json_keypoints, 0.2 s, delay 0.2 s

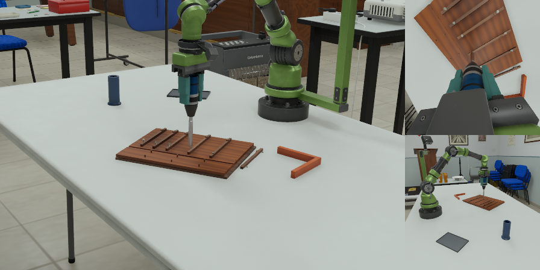R 484 155 169, 0 0 -100, -98 -20 0, 37. Camera 1341 1396 598, -55 -76 -33, -81 58 2
{"arm": {"points": [483.8, 155.0, 289.4, 511.6, 160.4, 169.3, 455.6, 148.9, 169.5]}}

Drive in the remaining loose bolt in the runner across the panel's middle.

{"arm": {"points": [482.6, 153.6, 287.4, 492.4, 155.5, 167.4, 472.8, 151.4, 167.4]}}
